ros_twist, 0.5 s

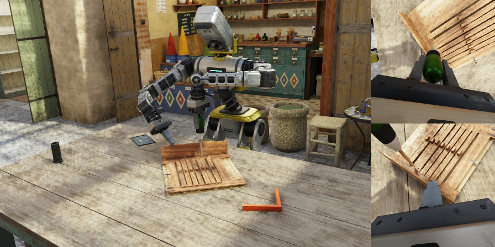R 534 18 102, 0 71 -71, 100 0 0, 0. L 465 129 180, 1 1 -100, 100 0 1, 36. Base. Camera 1705 1019 677, -75 -59 -30, -60 80 -6

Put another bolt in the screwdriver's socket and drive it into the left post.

right_twist: {linear: {x: 0.000, y: 0.000, z: 0.000}, angular: {x: 0.00, y: 0.00, z: 0.00}}
right_gripper: {position: 0.000}
left_twist: {linear: {x: 0.002, y: 0.005, z: -0.008}, angular: {x: 0.00, y: 0.00, z: 0.00}}
left_gripper: {position: 0.026}
cmd_vel: {linear: {x: 0.000, y: 0.000}, angular: {z: 0.000}}
